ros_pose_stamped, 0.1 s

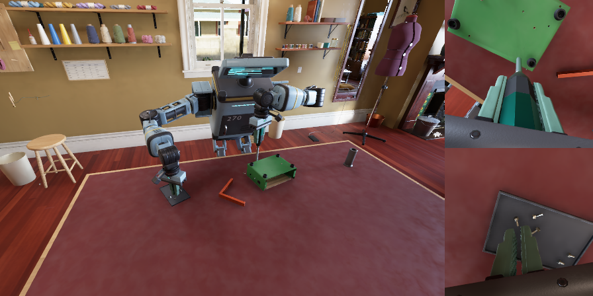R 532 -452 36, -1 1 -100, -56 -83 0, 8. L 456 -27 225, -1 0 -100, 48 -88 -1, 31. Base. Camera 1260 -399 688, -84 20 -51, 23 97 0
right_pose: {position: {x: 0.5321, y: -0.4524, z: 0.0365}, orientation: {x: -0.956, y: 0.294, z: 0.008, w: 0.002}}
right_gripper: {position: 0.0077}
left_pose: {position: {x: 0.4562, y: -0.0266, z: 0.2254}, orientation: {x: -0.969, y: -0.248, z: 0.002, w: 0.002}}
left_gripper: {position: 0.0312}
base: {forward: 0.0000, left: 0.0000, turn_left: 0.000}

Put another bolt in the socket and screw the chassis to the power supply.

right_pose: {position: {x: 0.5321, y: -0.4524, z: 0.0345}, orientation: {x: -0.956, y: 0.294, z: 0.008, w: 0.002}}
right_gripper: {position: 0.0088}
left_pose: {position: {x: 0.4554, y: -0.0266, z: 0.2258}, orientation: {x: -0.969, y: -0.248, z: 0.002, w: 0.002}}
left_gripper: {position: 0.0152}
base: {forward: 0.0000, left: -0.0002, turn_left: 0.000}
